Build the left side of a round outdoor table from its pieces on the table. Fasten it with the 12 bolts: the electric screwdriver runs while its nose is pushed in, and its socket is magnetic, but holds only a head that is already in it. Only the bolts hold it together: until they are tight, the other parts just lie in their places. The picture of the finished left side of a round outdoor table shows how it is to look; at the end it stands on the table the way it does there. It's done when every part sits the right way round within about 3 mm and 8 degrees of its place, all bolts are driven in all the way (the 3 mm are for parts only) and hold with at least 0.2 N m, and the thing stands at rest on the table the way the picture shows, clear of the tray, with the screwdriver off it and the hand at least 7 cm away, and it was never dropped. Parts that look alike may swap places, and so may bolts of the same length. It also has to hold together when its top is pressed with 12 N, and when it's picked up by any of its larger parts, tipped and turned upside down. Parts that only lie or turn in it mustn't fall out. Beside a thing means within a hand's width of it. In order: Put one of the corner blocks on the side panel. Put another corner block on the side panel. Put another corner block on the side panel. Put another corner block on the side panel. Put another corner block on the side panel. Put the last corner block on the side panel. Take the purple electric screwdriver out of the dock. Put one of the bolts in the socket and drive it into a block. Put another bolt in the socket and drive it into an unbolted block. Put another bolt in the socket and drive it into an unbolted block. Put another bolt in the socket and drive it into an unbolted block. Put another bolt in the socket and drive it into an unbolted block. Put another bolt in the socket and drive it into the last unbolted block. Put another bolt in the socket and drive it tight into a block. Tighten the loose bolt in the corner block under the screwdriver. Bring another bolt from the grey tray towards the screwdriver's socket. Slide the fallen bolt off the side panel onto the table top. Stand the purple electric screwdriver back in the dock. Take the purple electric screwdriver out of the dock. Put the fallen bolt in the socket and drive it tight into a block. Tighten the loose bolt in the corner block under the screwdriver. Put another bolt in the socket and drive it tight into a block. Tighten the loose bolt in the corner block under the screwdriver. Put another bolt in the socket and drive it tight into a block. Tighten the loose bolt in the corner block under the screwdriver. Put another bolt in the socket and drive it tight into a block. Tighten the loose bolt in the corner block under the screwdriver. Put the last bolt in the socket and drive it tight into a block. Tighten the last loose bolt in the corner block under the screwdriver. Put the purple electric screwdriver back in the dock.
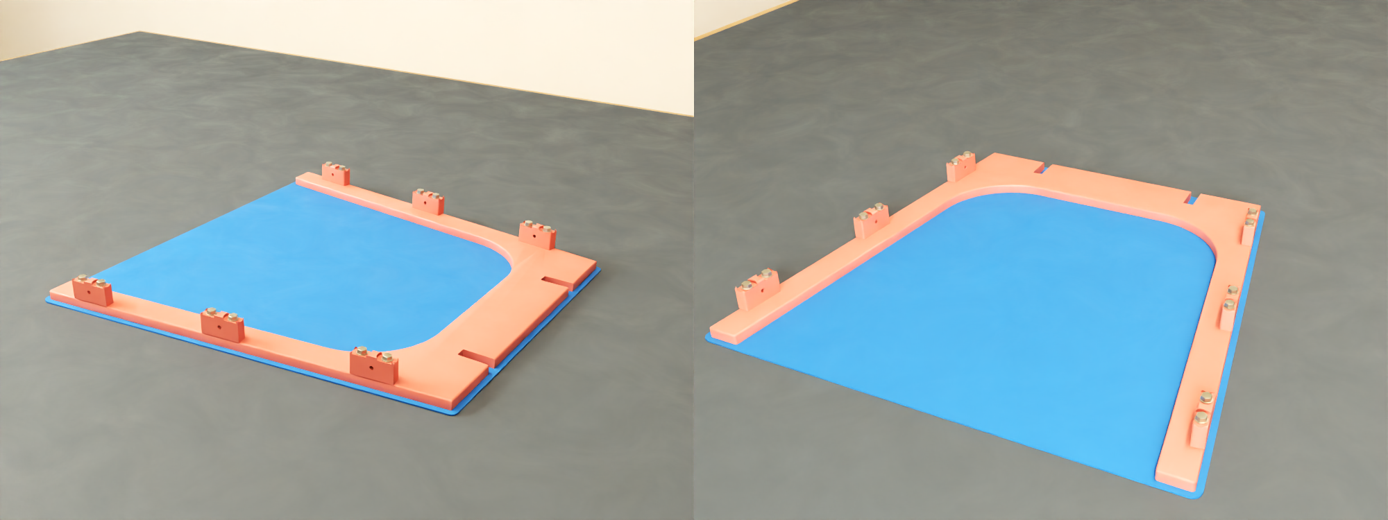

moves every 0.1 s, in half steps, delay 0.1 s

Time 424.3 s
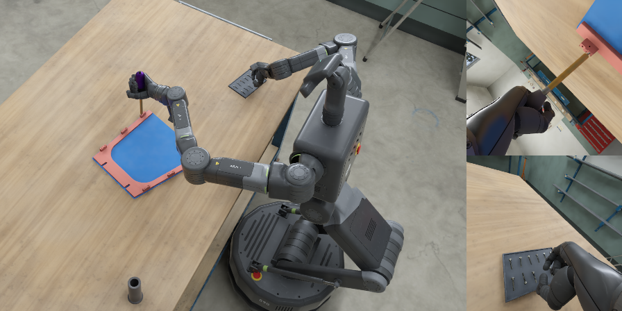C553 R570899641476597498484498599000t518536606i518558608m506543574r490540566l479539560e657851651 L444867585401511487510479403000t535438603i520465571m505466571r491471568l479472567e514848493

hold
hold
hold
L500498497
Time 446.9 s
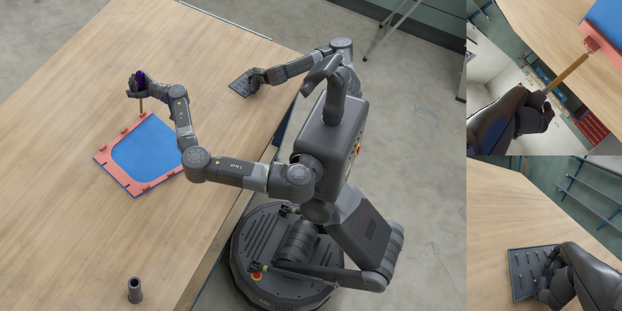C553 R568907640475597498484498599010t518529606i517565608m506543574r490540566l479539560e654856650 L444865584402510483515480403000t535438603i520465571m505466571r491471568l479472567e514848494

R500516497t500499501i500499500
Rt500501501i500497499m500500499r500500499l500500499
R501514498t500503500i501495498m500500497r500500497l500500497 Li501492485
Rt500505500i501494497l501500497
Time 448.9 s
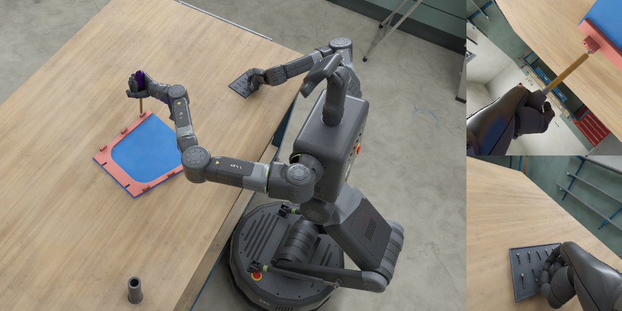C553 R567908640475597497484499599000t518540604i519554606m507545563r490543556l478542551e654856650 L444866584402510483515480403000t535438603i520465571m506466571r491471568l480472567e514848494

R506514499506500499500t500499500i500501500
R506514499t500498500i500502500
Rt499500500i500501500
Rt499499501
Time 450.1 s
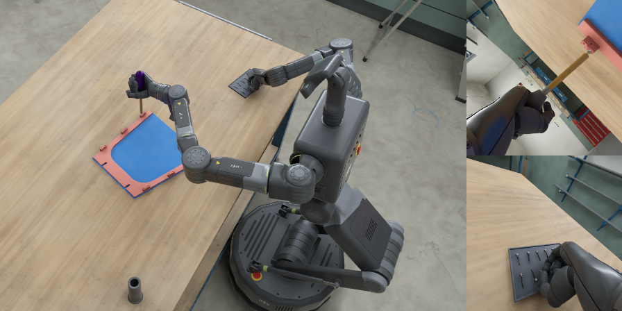C553 R567908640475597499484497599000t519540606i519553608m507544574r490540566l479540560e654856650 L444866584402510483515480403000t535438603i520465571m506466571r491471568l480472567e514848494

Rt499503498i501497498m500500497
Rr500501498l500500498
hold
Ri500497499m500500499
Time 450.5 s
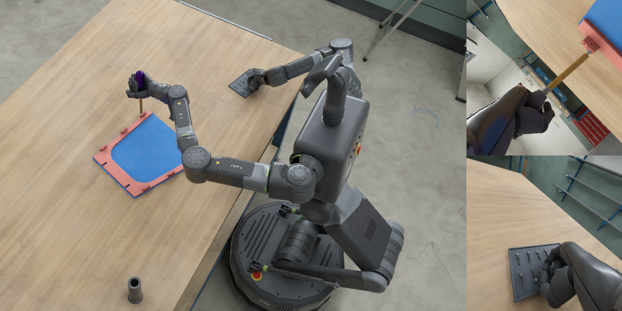C553 R567908640475597499484497599000t519540605i520553607m507544572r490541564l479540558e654856650 L444866584402510483515480403000t535438603i520465571m505466571r491471568l479472567e514848494

Lm499490484
hold
Li502491486l498489481
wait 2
Rt499503499i500498499
R504506498t500501500i500499500
R504502498t500499500i500501500
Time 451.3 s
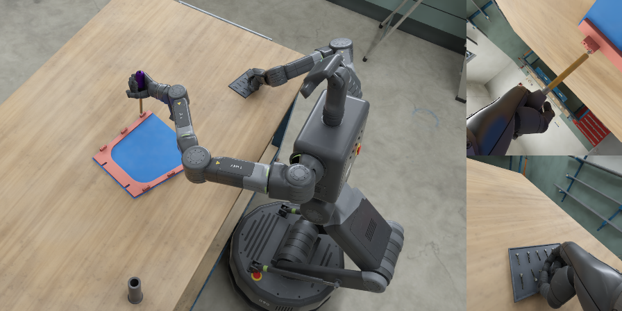C553 R567908640475597499484497599000t519540605i519553607m507544571r490541563l479540557e654856650 L444866584402510483515480403000t535438603i520465571m505466571r491471568l479472567e514848494

R503500500t500498500i500502500
Rt500497500i500503500 Li501491486
Rt500497500i500503500 Ll499489481
Rt499496500
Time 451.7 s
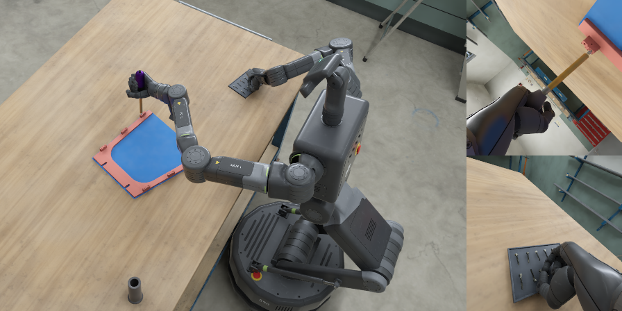C553 R568908640475597499484497599000t520539605i519554607m507544571r490541563l479540557e654856650 L444866584402510483515480403000t535438603i520465571m505466571r491471568l479472567e514848494

Rt499496501i500502500
Rt499494501i499503500
Rt498494502i499504500m500500502r500500501l500500501 Lm500489484r499487481
Rt497494502r500500502l500500502
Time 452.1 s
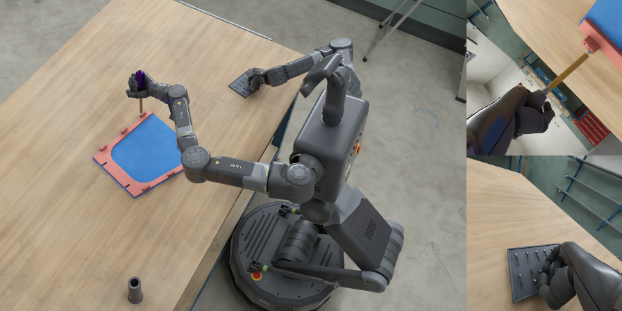C553 R568908640475597499484497599001t520535604i519558607m507544571r490541563l479540557e654856650 L444865584402510483515480403000t535438603i520465571m505466571r491471568l479472567e514848494

Rt497495503i500502501
Rt497495502i500501501m500500502
Rt497496502r500499501l500500501
Rt497496502
Rt497496502
hold
R504502495
R504490495
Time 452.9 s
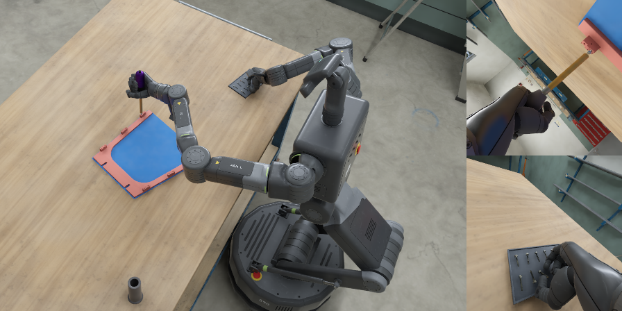C553 R567907640475597499484497599005t518532606i518561608m507544574r490540566l479539559e654856650 L444866584402510483515480403000t535438603i520465571m505466571r491471568l480472567e514848494

R507476495t497491503i499505500
R510464498t498492502
R514462501t501499500
R514468501t502503499
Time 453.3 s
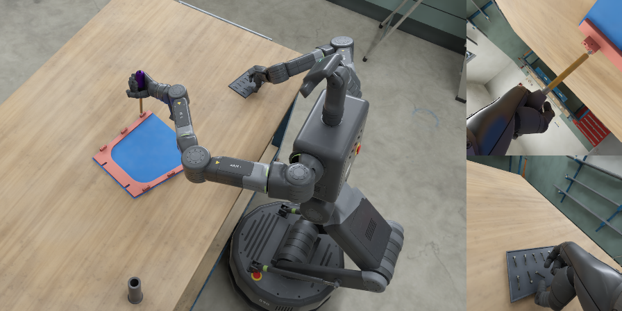C553 R568904640476597499484497599014t515525608i518564608m507544574r490540566l479539559e655855650 L444866584402510483515480403000t535438603i520465571m505466571r491471568l480472567e514848494

R510478500t502504498
R506488499
R504494498
R503496497
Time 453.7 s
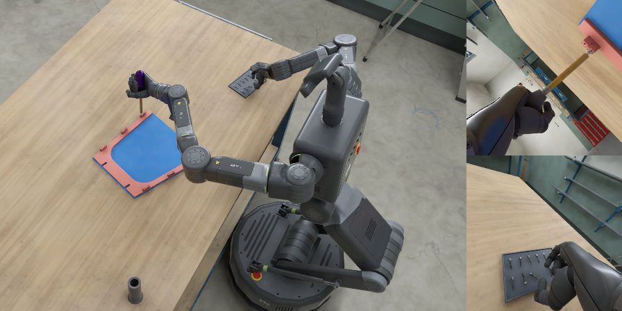C553 R571899641476597500484496599012t517528606i517566608m507544574r490540566l479539559e657852651 L444866584402510483515480403000t535438603i520465571m505466571r491471568l480472567e514848494

hold
hold
hold
Li501492485
hold
hold
hold
hold
hold
hold
Ll498489481
hold
hold
Lr498487482
hold
hold
hold
hold
hold
Ll499489481
hold
hold
hold
hold
hold
hold
hold
hold
hold
hold
hold
hold
Lr499487481
hold
hold
hold
hold
hold
hold
hold
hold
Li500491486
hold
hold
hold
hold
Li501491486
hold
hold
hold
hold
Ll498489481
hold
Li502492486r498487482
hold
hold
hold
hold
hold
Ll499489481
hold
hold
hold
hold
hold
hold
Li501491486r499487482
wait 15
Li501492485
hold
hold
hold
hold
hold
hold
hold
Lr498488481
Ll498489481
hold
hold
hold
hold
hold
hold
hold
hold
hold
hold
Ll499489481
hold
hold
hold
Lr499487482
Lm500490484
hold
hold
hold
hold
hold
R500500497t501504500i501495500
R495506496500502500500
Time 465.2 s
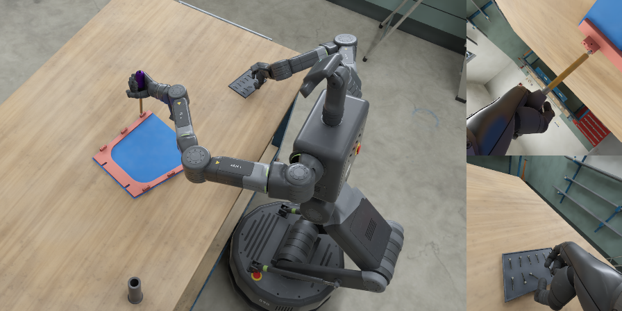C553 R571899641476597500484496599012t517528606i517566608m507544574r490540566l479539559e657852651 L444866584402510483515480403000t535438603i520465571m506466571r491471568l480472567e514848494

R491514495500504500500i500495500
R489516494500506500500t500502500i500496500 Li501491486
R489516494t500502500
R494512495500504500500t499502500
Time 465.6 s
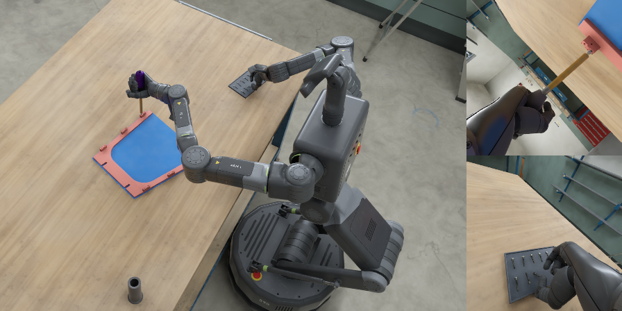C553 R569902640476597500487497599005t518532606i518560608m507544574r490540566l479539559e655854650 L444866584402510483515480403000t535438603i520465571m506466571r491471568l480472567e514848494

R497506495t500503500
R498502496t500501499i500497499
R500502497t501505498i501494497m500500497r500501498l500500498
R500506497t501508496i502491495r500500497
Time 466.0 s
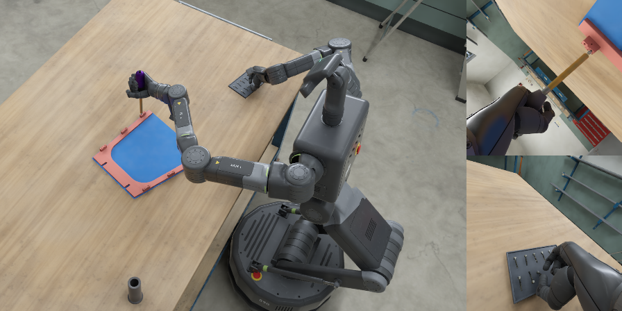C553 R568904640476597500488497599001t518535606i518557608m507544574r490540566l479539559e653857650 L444866584402510483515480403000t535438603i520465571m506466571r491471568l480472567e514848494

R500508497t500501501i500502501m499500501r500500501l500500501
R500510497m499500502l500500501
R501510498
R501510498m500500501
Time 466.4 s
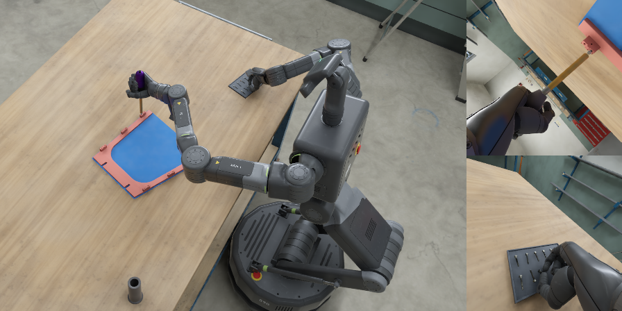C553 R568906640476597500488497599000t518537606i519557608m506544574r490540566l478539559e653857650 L444866584402510483515480403000t535438603i520465571m506466571r491471568l480472567e514848494

R501508498
R501510498
R501512498
R501514498t500499501
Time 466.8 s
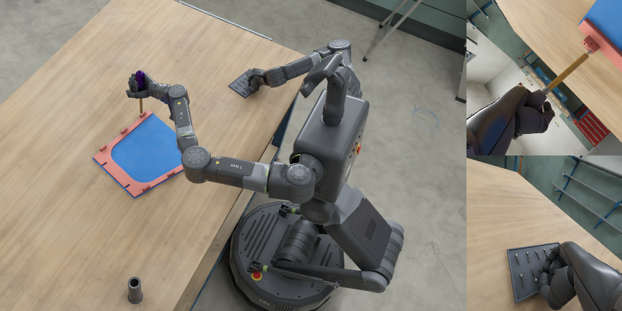C553 R568908640475597500488497599000t518537605i519558608m506544574r490540566l478539559e653858650 L444865584402510483515480403000t535438603i520465571m506466571r491471568l480472567e514848494

R501516498t500500501i500499500
Rt500499501
Rt500502500i500497499m500500499r500500499
Rt500504499i500496498m500500497r500500497l501500498
Rt501508497i501493496
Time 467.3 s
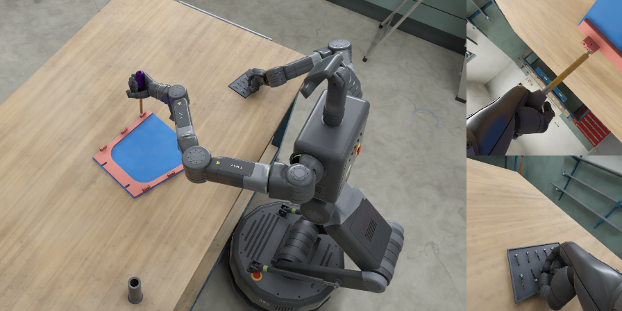C553 R568908640475597500488497599000t518537605i519556607m506544574r490540566l478540559e653858650 L444866584402510483515480403000t535438603i520465571m506466571r491471568l480472567e514848494

Rt501510496i502492495m500500497r500500497l501500497
Rt501513494i502490494m500500497r500500497
Rt502515492i503488492m500500497r500500497l500500498
Rt502515492m500500497r500500497l500500498 Lr498488481
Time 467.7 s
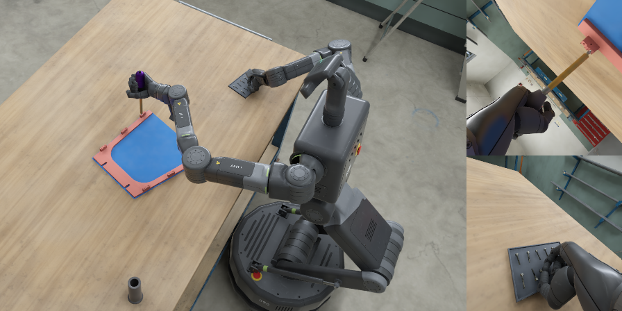C553 R568908639475597499487498599000t518540604i520553606m506544570r490540562l479540556e653858650 L444866584402510483515480403000t535438603i520465571m506466571r491471568l480472567e514848494

Rt502516492i502487492m500500497r500500497l500500498
Rm500500497l500501498
Rt502516491m500500497r500501497l500501498
Ri503487491m500500497l500501498
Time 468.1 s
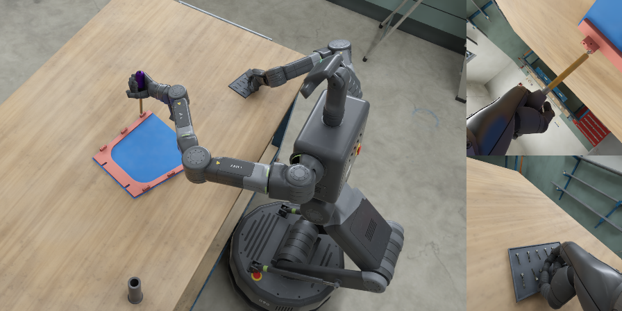C553 R567908639475597499488498599000t518540604i520553606m506544566r491540559l479540553e653858650 L444866584402510483515480403000t535438603i520465571m506466571r491471568l479472567e514848494

Rl500501498
Rm500501498r499501499
Rl500501499
Rr499501499 Lm499490484
Rr500502499
hold
Lr499487481l498489481
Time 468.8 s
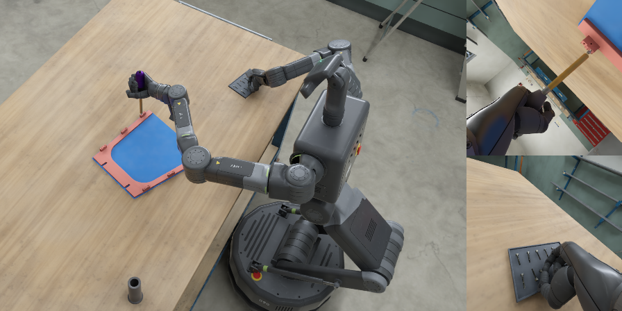C553 R567908639475597499488498599000t518540604i519553606m506545563r490543556l478542551e653858650 L444866584402510483515480403000t535438603i520465571m505466571r491471568l479472567e514848494

hold
R503510500
R503502500
R503494500
R503486500
R503480500
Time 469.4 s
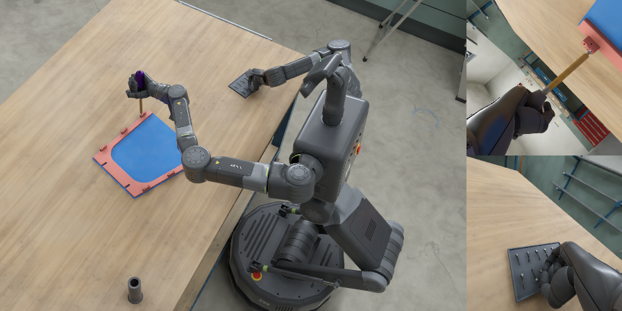C553 R568908640476597499488498599000t518540605i519553607m506545563r490543556l478542551e653858650 L443866584402510483515480403000t535438603i520465571m505466571r491471568l479472567e514848494

R503478500 Li501492485
R503482497 Ll499489481
hold
hold
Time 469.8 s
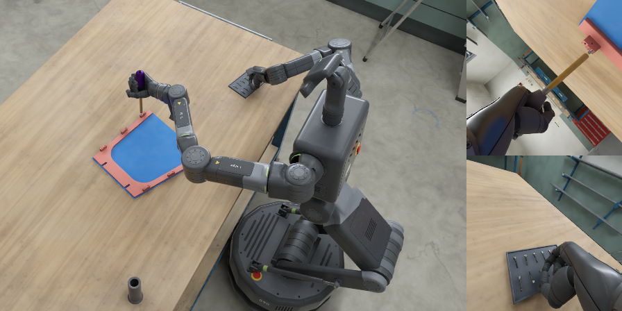C553 R568904640476597500488497599000t518540605i519553607m506545563r490543556l478542551e653857650 L444865584402510483515480403000t535438603i520465571m505466571r491471568l479472567e514848494

Lm500490484
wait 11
R501488498 L503490497
R501476498 L503476497
R492462491497496503500e495482506 L502462494503498490500
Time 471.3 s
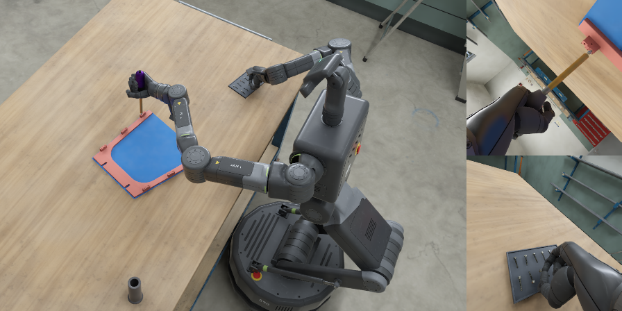C553 R568904640476597500488497599000t518540605i519553607m506545563r490543556l478542551e653857650 L444866584402510483515480403000t535438603i520465571m505466571r491471568l479472567e514848494

R481454476491486505500 L506454492508496478500
R463454460481472510500 L510458490515492463500
R445462445473458514500 L514466489519490448500
R434468436468450518500 L514474489522488441500
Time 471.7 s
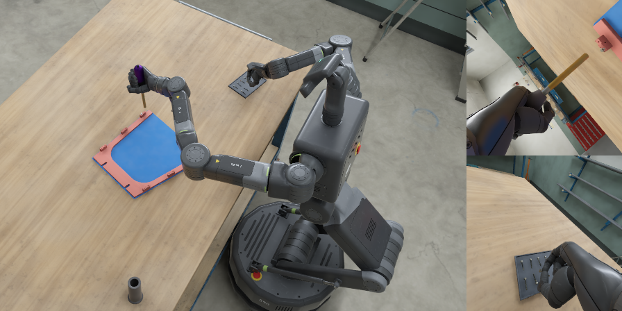C553 R564896636473596491479503598000t518540605i519553607m506545563r490543556l478542551e653853651 L445859583405524481515482403000t535438603i520465571m505466571r491471568l479472567e513843494

R430472430465448518500 L512478489522488438500
R432476429465448518500 L510482488522488438500
R429478429466446519500 L510482485522488438500r498487482
R427478428466446519500 L510484482522486438500
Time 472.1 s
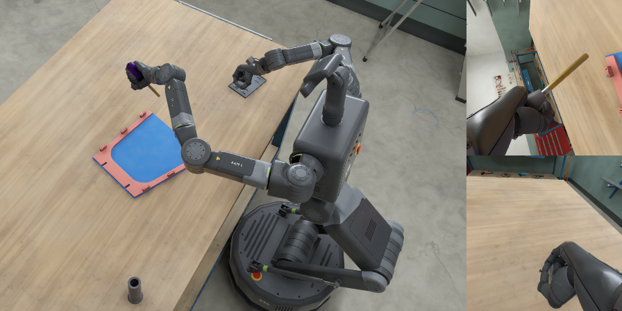C553 R552891623470589464450517585000t518541605i519553607m506545563r490543556l478542551e650854651 L447857582421557480517489402000t535438603i520465571m505466571r491471568l479472567e513838496

R426476427466448519500 L508482484521486440500
R426476427464448519500 L511484483524486439500
R424478428464448519500 L514484480524486439500
R432480434468454518500 L528484472521484452500
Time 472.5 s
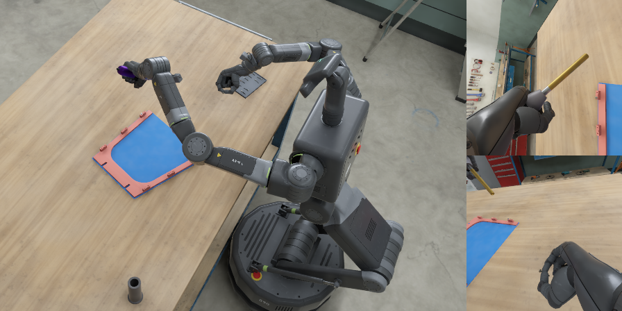C553 R536886606481571433419527552000t518541605i519553607m506545563r490543556l478542551e640860650 L450855579457589486524496403000t535438603i520465571m505466571r491471568l479472567e514833499

R445482445475462515500 L550484461518482471500
R457486455480470512500e440524479 L566486453513480490500e477538414
R468490466485478509500 L576488454504480511500r499487482
R476494475489484507500 L583492459497482529500i502491486
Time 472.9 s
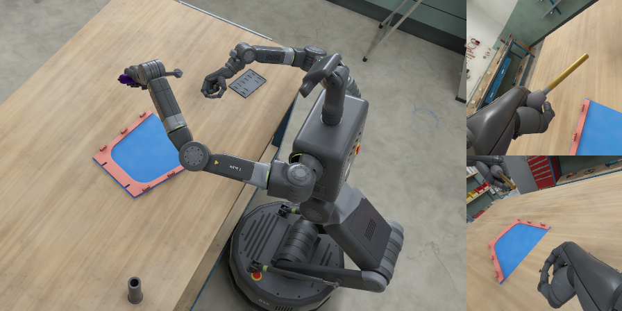C553 R525882595495556417406525522000t518541605i519553607m506545563r490543556l478542551e627867646 L459853573480598495535503406000t535438603i520465571m505466571r491471568l479472567e512837490

R483494483492488504500 L588494461494482542500
R487494487493490502500 L596494455492480551500
R490494490496494502500 L603496453490478556500
R496498492 L608498454488478560500
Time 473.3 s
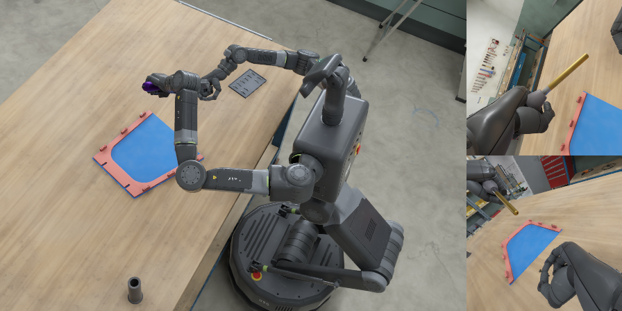C553 R521881591502550413403523511000t518541605i519553607m506545563r490543556l478542551e620869643 L475852564457590489545511411000t535438603i520465571m505466571r491471568l479472567e510841476

R499498494499498502500 L606506465489480555500
L589522485492484545500e503504541
L566534507495488532500
L538534520
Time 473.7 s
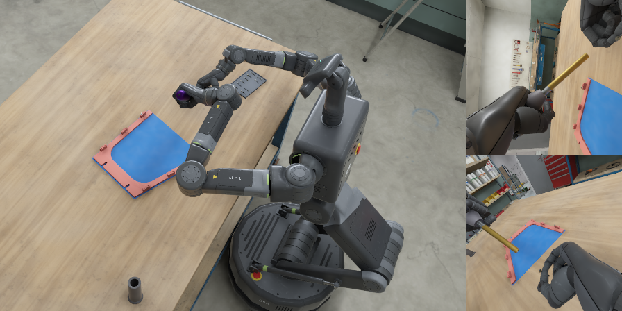C553 R520881590503549413403522509000t518541605i519553607m506545563r490543556l478542551e619870642 L494853557430568476550523417000t536438603i520465571m505466571r491471568l479472567e511843477

L521526522
L510518516i501492486
L505512509
R500498497 L503506505
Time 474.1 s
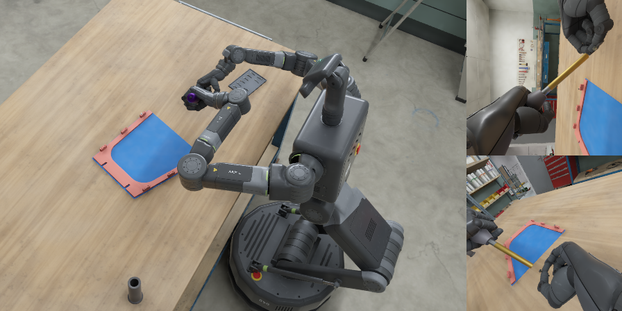C553 R520881590503549413403522509000t518541605i519553607m506545563r490543556l478542551e619870642 L499859561426562473551525418000t536438603i520465571m505466571r491471568l479472567e512845484

L502502501500500500500
R501496498 L503498500
R501496498
hold
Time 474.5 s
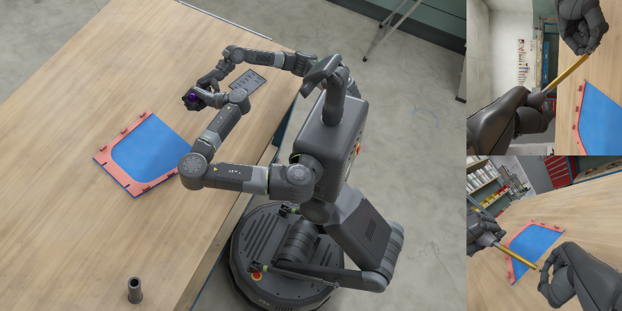C553 R520881590503549413403522509000t518541605i519553607m506545563r490543556l478542551e619870642 L499860562426562473551525418000t535438603i520465571m505466571r491471568l479472567e512846485

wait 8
Ll498489481
hold
hold
hold
hold
hold
L505498497500494497500
L511498496500490497500l499489481
L513498497498490499500
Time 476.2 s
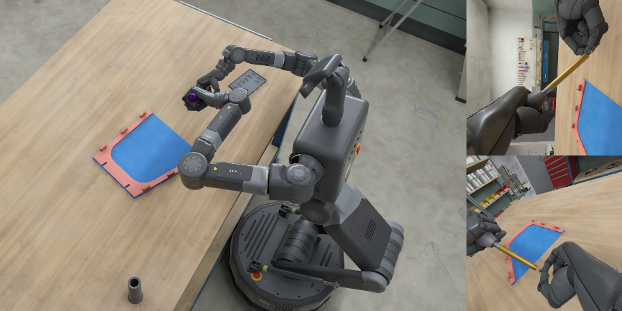C553 R520881590503549413403522509000t518541605i519553607m506545563r490543556l478542551e619870642 L499860562427562471553525419000t535438603i520465571m505466571r491471568l479472567e512846486

L507498498i500492485
L503500500
L502500501501500498500
L503500503
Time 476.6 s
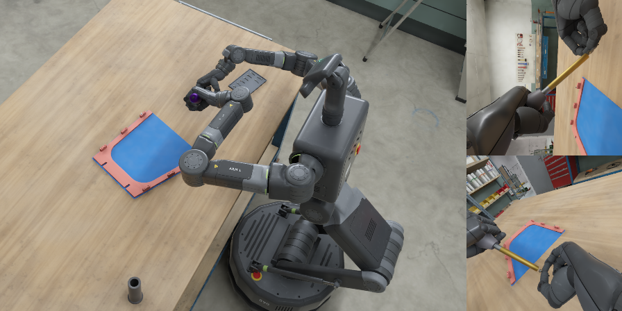C553 R520881590503549413403522509000t518541605i519553607m506545563r490543556l478542551e619870642 L500861562428562468556524421000t535438603i519465571m505466571r491471568l479472567e512846489

L504500501
L503500500
L503500500i501492485r498488481
L500498500
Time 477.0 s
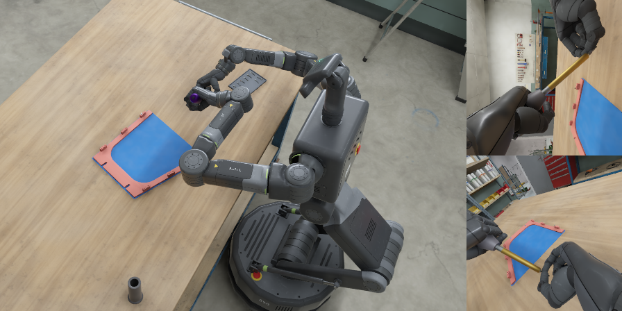C553 R520881590503549413403522509000t518541605i519553607m506545563r490543556l478542551e619870642 L501861563428562468556524421000t535438603i519465571m505466571r491471568l479472567e513847489

Lm500489484
hold
L501498496
hold
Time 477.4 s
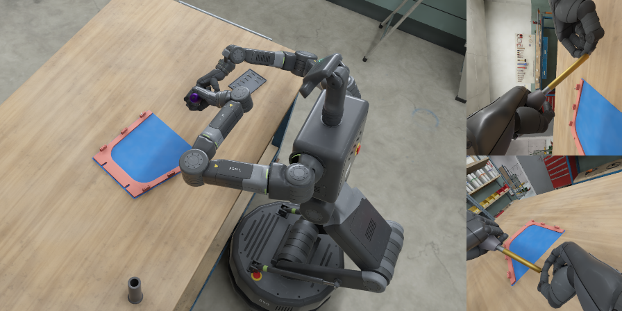C553 R520881590503549413403522509000t518541605i519553607m506545563r490543556l478542551e619870642 L501862563428562469556524420000t535438603i519465571m506466571r491471568l479472567e513847490

hold
L501496496
Li502492486r499487482
L503496497
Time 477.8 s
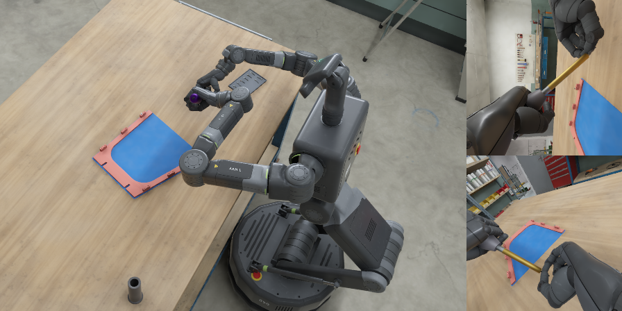C553 R520881590503549413403522509000t518541605i519553607m506545563r490543556l478542551e619870642 L501862563428562469556524421000t535438603i519465571m506466571r491471568l479472567e513847490

L504496498
L504496498500500500500
hold
Rt503516489 L503496500
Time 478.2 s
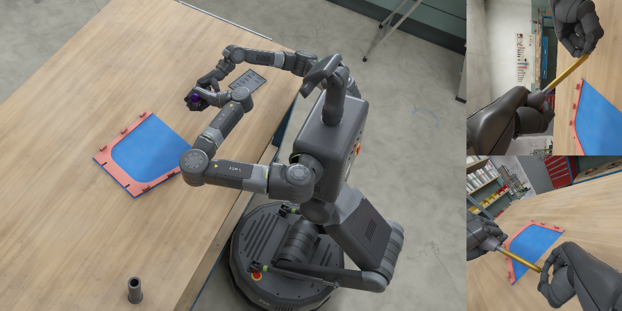C553 R520881590503549413403522509000t518541605i519553607m506545563r490543556l478542551e619870642 L501862563428562468556524421000t536438603i520465571m506466571r491471568l480472567e513847490

Ll498489482
L500496500
hold
hold
Li501491486
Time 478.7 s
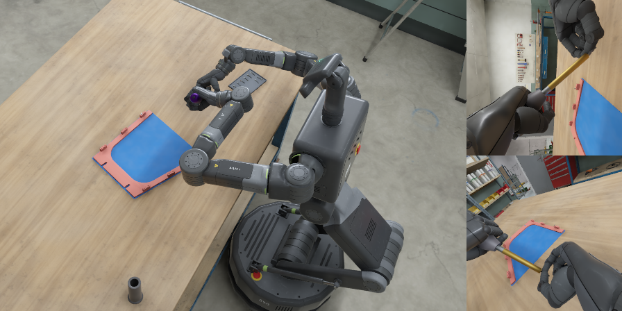C553 R520881590503549413403522509000t518541605i519553607m506545563r490543556l478542551e619870642 L501862563428562468556524421000t536438603i520465571m506466571r491471568l479472567e513847490

L503498497l499489482
hold
hold
hold
Lr498487482
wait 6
Rt502510494i502492495
Rt500502499i500498499
R501498496t500499500i500501500
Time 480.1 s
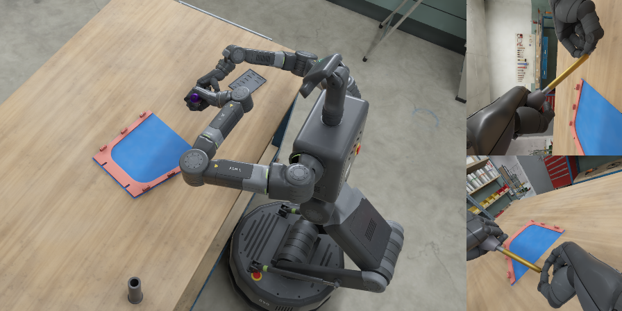C553 R520881590503549413403522509000t518541605i519553607m506545563r490543556l478542551e619870642 L501862563428562468556524421000t535438603i520465571m506466571r491471568l479472567e513847490

Rt500498500i499502500
Rt500497500i499503500
Rt500496500i499504500m500500501
Rt500495500i499505500m500499505r500499502l500500503
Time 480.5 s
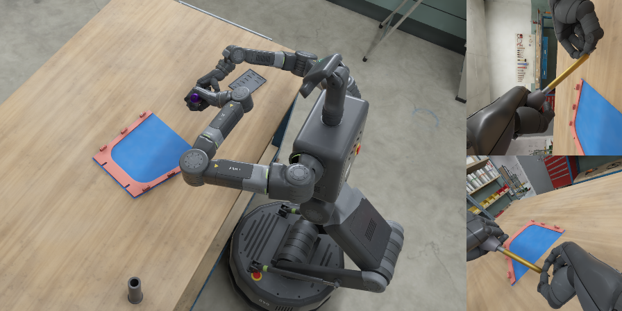C553 R520881590503549413403522509000t518539605i519554607m506545563r490543556l478542551e619870642 L501862563428562468556524421000t535438603i520465571m506466571r491471568l479472567e513847490

Rt500496501i499504501m500500506r500498506l501498505 Lr499487482
Rm500500506r500498505l500498503
Ri500502501m500498504r500497504l501498505 Li501492485
Ri500501500m500499504r500498503l500499504
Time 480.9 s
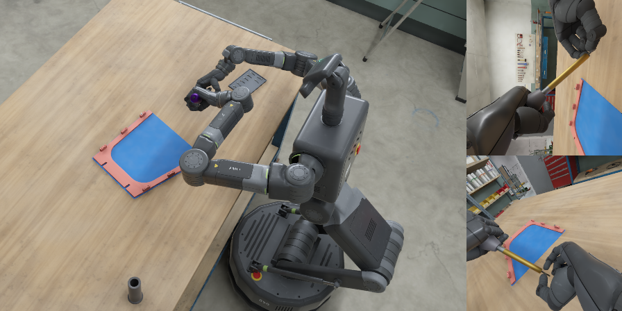C553 R520881590503549413403522509003t518534606i518560608m506544568r490541561l479540555e619870642 L501862563428562468556524421000t535438603i520465571m506466571r491471568l479472567e513847490

Rm500499503r500499503
hold
Rm500501502r500500502l500500501
Rr500500502
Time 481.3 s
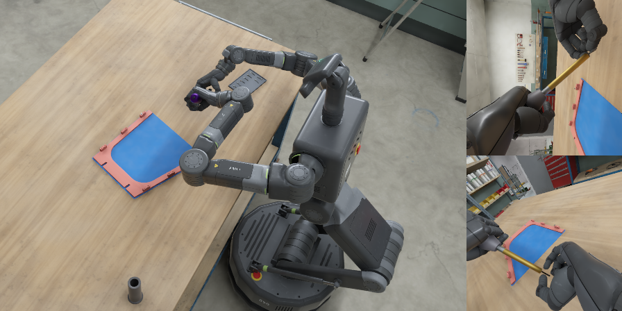C553 R520881590503549413403522509003t518534606i518561608m506543572r490539564l478539559e619870642 L501862563428562468556524421000t535438603i520465571m506466571r491471568l479472567e513847490

hold
Rm500500501r500501501 Lm499489484
hold
Ll498489482
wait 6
Lm500489484l499489482
Lr498487482
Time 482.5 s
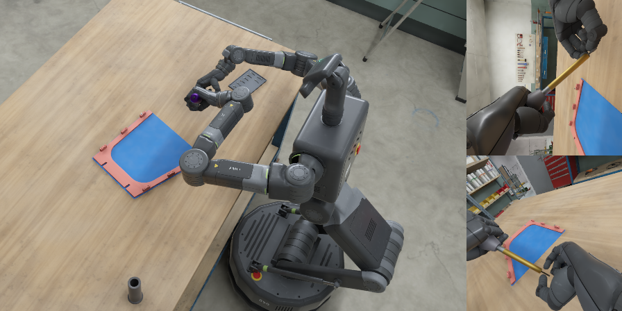C553 R520881590503549413403522509003t518534606i518561608m506543574r490540566l478539559e619870642 L501862563428562468556524421000t535438603i520465571m505466571r491471568l479472567e513847490

hold
hold
hold
hold
hold
hold
hold
hold
hold
Lr499487482
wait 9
Ll499489481
hold
hold
hold
R503498503 L499492494
R506500515 L497484487
R512502530501506498500i500499500 L498476480499502502500
